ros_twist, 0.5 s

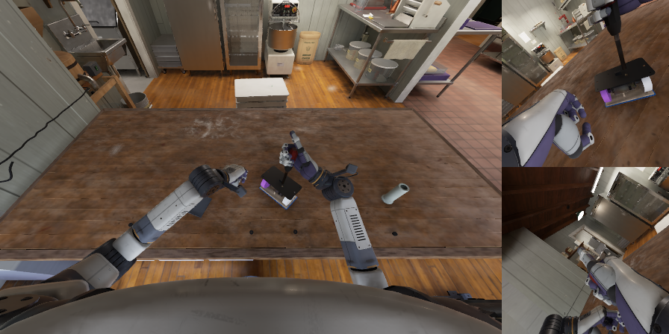R 473 -79 312, -11 97 21, 98 7 17, 0, tips 68 94 80, 21 42 76, 5 34 63, -11 31 60, -28 42 71. L 479 37 125, 5 -16 -99, -89 44 -12, 3, tips 18 -34 106, 18 -60 107, 6 -44 74, -10 -40 66, -21 -39 60. Base. Head 0 52. Camera 125 0 699, 61 0 -79, 0 -100 0

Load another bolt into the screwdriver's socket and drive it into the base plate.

right_twist: {linear: {x: 0.000, y: 0.000, z: 0.017}, angular: {x: 0.00, y: 0.00, z: 0.00}}
right_gripper: {position: 0.000}
right_thumb: {thumb_x: 0.000, thumb_y: 0.000, thumb_z: 0.000}
right_index: {index_x: 0.000, index_y: 0.000, index_z: 0.000}
right_middle: {middle_x: 0.000, middle_y: 0.000, middle_z: 0.000}
right_ring: {ring_x: 0.000, ring_y: 0.000, ring_z: 0.000}
right_little: {little_x: 0.000, little_y: 0.000, little_z: 0.000}
left_twist: {linear: {x: 0.001, y: 0.124, z: -0.027}, angular: {x: -0.05, y: 0.15, z: -0.96}}
left_gripper: {position: 0.003}
left_thumb: {thumb_x: 0.000, thumb_y: 0.000, thumb_z: 0.000}
left_index: {index_x: 0.000, index_y: 0.000, index_z: 0.000}
left_middle: {middle_x: 0.000, middle_y: 0.000, middle_z: 0.000}
left_ring: {ring_x: 0.000, ring_y: 0.000, ring_z: 0.000}
left_little: {little_x: 0.000, little_y: 0.000, little_z: 0.000}
cmd_vel: {linear: {x: 0.000, y: 0.000}, angular: {z: 0.000}}
head: {pan: 0.00, tilt: 0.00}
